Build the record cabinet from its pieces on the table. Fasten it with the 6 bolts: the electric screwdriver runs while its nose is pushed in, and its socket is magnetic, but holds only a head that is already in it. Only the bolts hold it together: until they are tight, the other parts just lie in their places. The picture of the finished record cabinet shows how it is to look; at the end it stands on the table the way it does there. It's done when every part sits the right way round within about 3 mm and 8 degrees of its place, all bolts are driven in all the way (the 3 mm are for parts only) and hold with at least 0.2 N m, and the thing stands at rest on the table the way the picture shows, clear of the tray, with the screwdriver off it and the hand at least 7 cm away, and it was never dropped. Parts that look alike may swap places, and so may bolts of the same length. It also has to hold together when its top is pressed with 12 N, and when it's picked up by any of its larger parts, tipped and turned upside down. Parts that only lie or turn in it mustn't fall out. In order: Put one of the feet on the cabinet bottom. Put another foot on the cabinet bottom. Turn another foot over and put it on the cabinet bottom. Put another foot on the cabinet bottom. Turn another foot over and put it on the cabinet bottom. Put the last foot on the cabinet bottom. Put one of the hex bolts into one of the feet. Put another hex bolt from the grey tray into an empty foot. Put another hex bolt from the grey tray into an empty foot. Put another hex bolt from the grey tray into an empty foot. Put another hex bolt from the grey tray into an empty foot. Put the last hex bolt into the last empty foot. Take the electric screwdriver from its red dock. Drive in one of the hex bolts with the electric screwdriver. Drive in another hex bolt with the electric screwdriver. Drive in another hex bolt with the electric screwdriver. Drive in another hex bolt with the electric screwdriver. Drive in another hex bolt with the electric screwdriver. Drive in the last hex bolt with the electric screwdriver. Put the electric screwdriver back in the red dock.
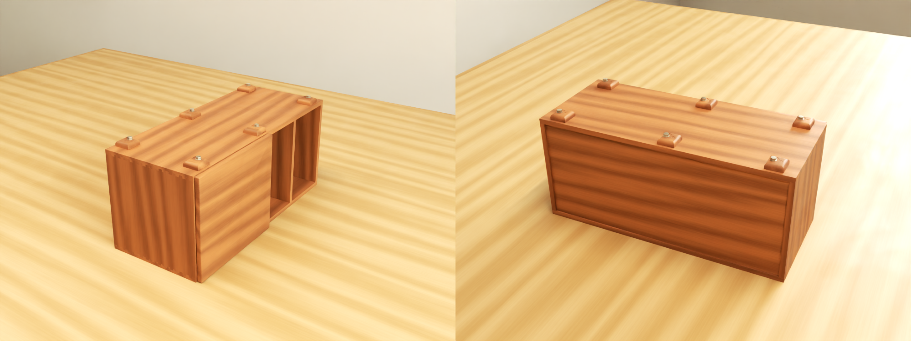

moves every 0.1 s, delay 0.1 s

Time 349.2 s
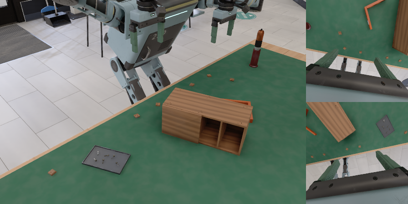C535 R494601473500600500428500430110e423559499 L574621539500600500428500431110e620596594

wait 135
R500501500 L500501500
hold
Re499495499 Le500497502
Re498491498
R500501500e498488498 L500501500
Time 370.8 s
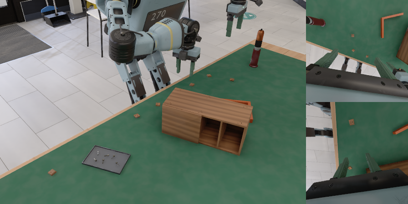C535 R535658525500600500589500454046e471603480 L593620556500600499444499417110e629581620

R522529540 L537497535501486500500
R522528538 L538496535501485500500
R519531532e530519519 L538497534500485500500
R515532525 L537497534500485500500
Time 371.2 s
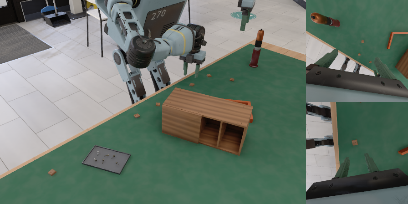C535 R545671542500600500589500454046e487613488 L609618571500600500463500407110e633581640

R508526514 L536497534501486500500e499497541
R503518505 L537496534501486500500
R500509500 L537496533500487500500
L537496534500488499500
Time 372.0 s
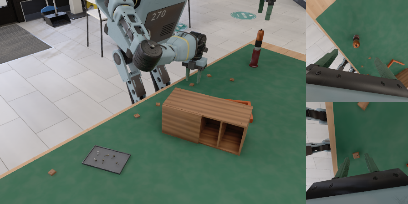C535 R548681547500600500589500454046e493620493 L639616599500600499499499400110e629581672

L506500505
L502500502
hold
hold
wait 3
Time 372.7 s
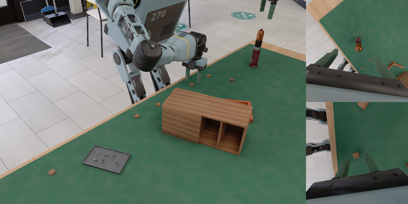C535 R548681547500600500589500454046e493620493 L642616601500600500501500400110e629581675

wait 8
R500500500500500500485
R500501500
R500503500
R499505500500501500500
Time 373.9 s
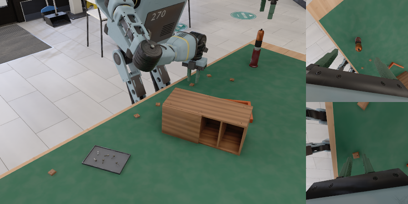C535 R548682547500600500589500454031e493620493 L642616601500600500501500400110e629581675

R499505500
R499505500500501500500
R500505500
R500505500500501500500
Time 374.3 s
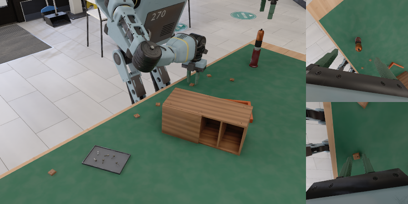C535 R548684547500600500588500453031e492621494 L642616601500600500501500400110e629581675

R499504501
R499504501
R500504500
R500505500
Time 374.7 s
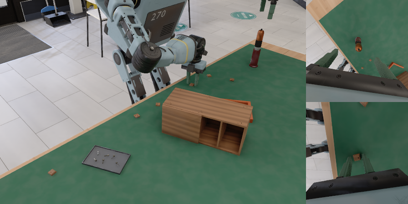C535 R547686547500600500588500452031e492622494 L642616601500600500501500400110e629581675

R500505500
R500505500
R500505500
R500500500
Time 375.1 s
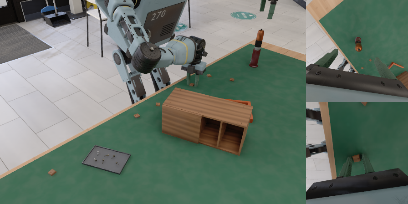C535 R547687547500600500588500452031e492623494 L642615601500600500501500400110e629581675

hold
R500500500
hold
hold
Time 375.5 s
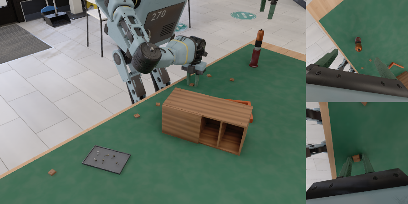C535 R547687547500600500588500452031e492623494 L642616601500600500501500400110e629581675

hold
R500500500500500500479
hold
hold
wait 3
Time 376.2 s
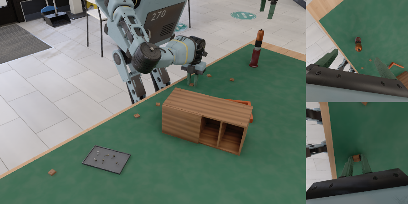C535 R547687547500600500588500452020e492623494 L642616601500600500501500400110e629581675

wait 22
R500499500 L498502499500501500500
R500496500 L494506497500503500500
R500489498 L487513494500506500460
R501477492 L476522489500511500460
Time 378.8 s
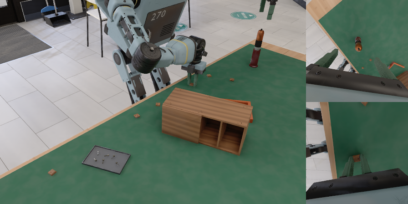C535 R547686547500600500588500452020e492623494 L641617601500600500499500400110e629581674

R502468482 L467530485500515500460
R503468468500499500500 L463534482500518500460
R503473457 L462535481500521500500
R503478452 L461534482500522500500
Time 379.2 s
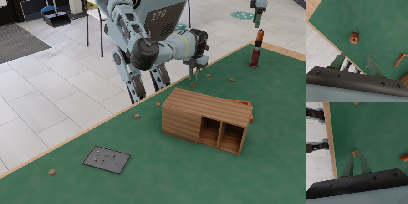C535 R548675539500600500588500452020e489616489 L628629595500600500478500402058e630585671

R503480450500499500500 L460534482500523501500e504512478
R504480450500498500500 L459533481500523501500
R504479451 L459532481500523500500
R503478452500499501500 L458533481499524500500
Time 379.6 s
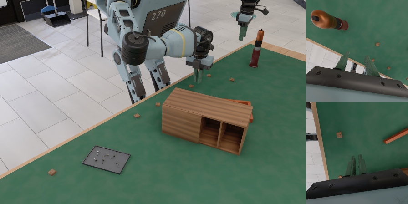C535 R550665518500600500589500454009e481607483 L611643587500600501447500415046e632591661

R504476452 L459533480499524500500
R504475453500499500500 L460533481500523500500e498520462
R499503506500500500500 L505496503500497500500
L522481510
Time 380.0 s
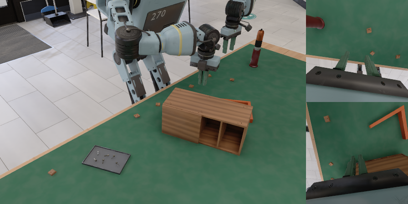C535 R551655498500600500589500455009e476600480 L593658578500600500421501439046e631600645

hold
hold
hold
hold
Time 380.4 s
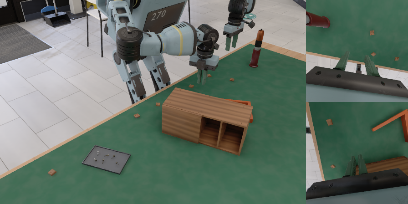C535 R551658504500600500589500455009e477602481 L598653581500600500428500431046e632597651

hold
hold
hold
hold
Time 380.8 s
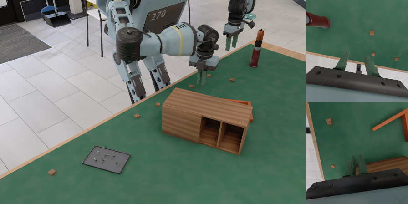C535 R551659504500600500589500455009e477602481 L598653581500600500428500431046e632597651

hold
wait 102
R500501502
R500504507
R499509516500500500537
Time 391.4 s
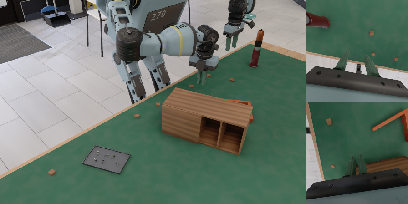C535 R551659504500600500589500455009e477602481 L598653581500600500428500431046e632597651

R497514528500501500500
R495517538
R495519544500501500500e511513509
R494519547500502500500
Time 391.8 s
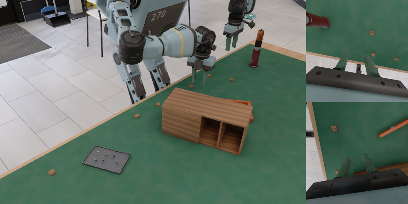C535 R549664515500600500589500454046e480607482 L598653581500600500428500431046e632597651

R494517548500502499500
R493520545500502500500
R495523539
R497524530500501500500
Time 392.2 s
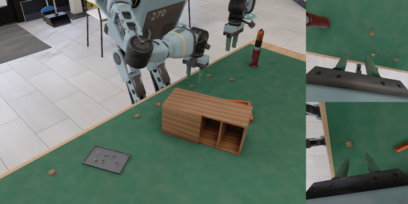C535 R547672535500600500587500452046e486614488 L598653581500600500428500431046e632597651

R499521516
R500515505
L500500500
hold
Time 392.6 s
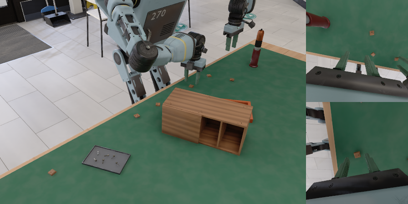C535 R546681544500600500587500451046e489620492 L598653581500600500428500431046e632597651

hold
hold
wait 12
R500501500500500500485
R500504500500499500500
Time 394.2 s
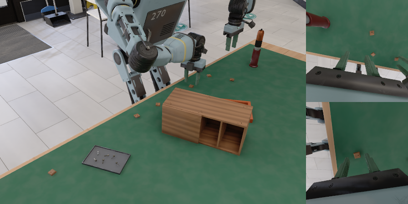C535 R546681544500600500587500451046e489621492 L599653581500600500428500431046e632597651

R500508499
R500509499500498500500
R500508500
R500506500
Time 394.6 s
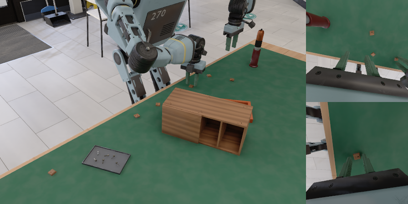C535 R546684543500600500588500452031e488622493 L599653581500600500428500431046e632597651

R500505500
R500505500
R500504500
R500502500
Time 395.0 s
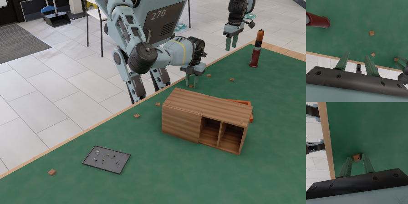C535 R546687543500600500588500453031e488623493 L599653581500600500428500431046e632597651

R500501500500500499479
hold
R500501500500500500500
hold
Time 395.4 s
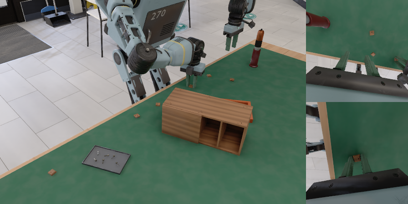C535 R546687543501600500588500453020e488623493 L598653581500600500428500431046e632597651

hold
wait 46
L499501500
R500498500 L495505498500502500500
R500492499 L490512495500506500500
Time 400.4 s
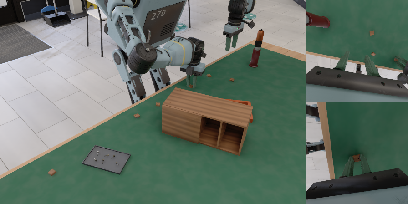C535 R546687543500600500588500453020e488623493 L598653581500600500428500431046e632597651

R501479494e501487492 L480521490500511500500
R502469486 L470529486500516500500
R503468473500499500500 L463531483500520500500
R504472461 L461532481500522501500
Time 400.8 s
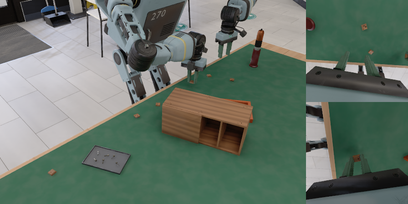C535 R546677539501600500588499453020e488618490 L588663576500600500416500446046e631602643

R504477455 L464533483500521501500
R505479453500499500500 L470534486500518500500
R506479452 L481529492499513500500
R505479453500499500500 L492521497499508500500
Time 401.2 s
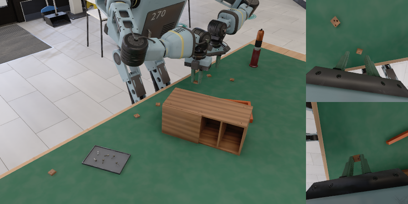C535 R548667520501600500589499454020e481609484 L574677570500600501404500472046e625612628

R505478454 L499510500
R505477455499499500500
R504476455 L500500500
R505475456500499500500e496481495
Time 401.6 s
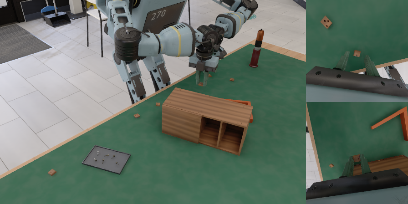C535 R551657500501600500590499456020e476602480 L573681569500600500403500477046e623615627

R505474456
R505475455
R505482456499499500500
R504490460
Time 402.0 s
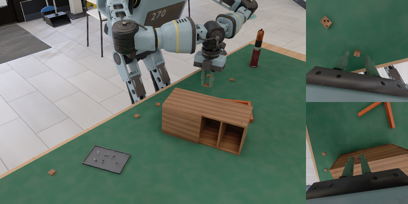C535 R553647480501600500590500456020e475595479 L573681569500600500403500477046e623615627

R503500473
R501509488
R500509497
hold
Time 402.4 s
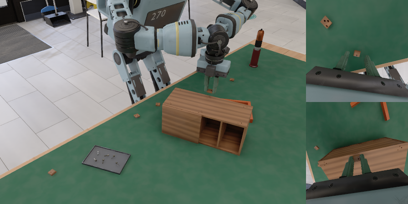C535 R553648471500600499590499457020e477594479 L573681569500600500403500476046e623615627

hold
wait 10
R500503499
R499506497501500500500
R498508496
